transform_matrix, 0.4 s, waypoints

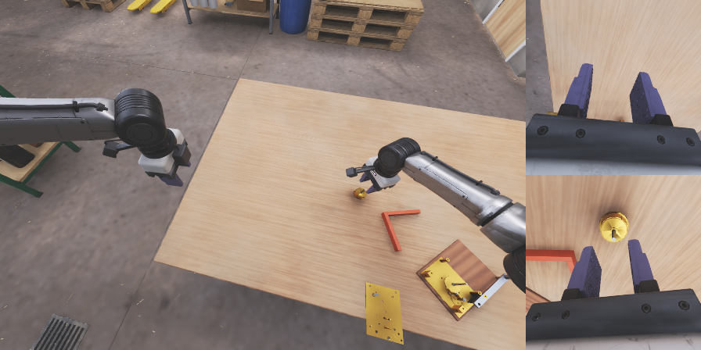R 599 -303 97, 0 0 -100, 91 41 0, 34. L 450 250 294, 0 0 -100, 100 0 0, 45. Base. Head 8 60. Camera 226 10 719, 50 7 -87, 14 -99 0
right matrix: -0.415 0.910 -0.001 0.599 0.910 0.415 0.002 -0.303 0.003 0.000 -1.000 0.097; gripper: 0.034
left matrix: -0.001 1.000 -0.002 0.450 1.000 0.001 0.000 0.250 0.000 -0.002 -1.000 0.294; gripper: 0.045
base: 0.000 0.000 0.000
head: 0.145 1.045

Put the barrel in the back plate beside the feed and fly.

right matrix: -0.415 0.910 -0.001 0.605 0.910 0.415 0.002 -0.313 0.003 0.000 -1.000 0.048; gripper: 0.014
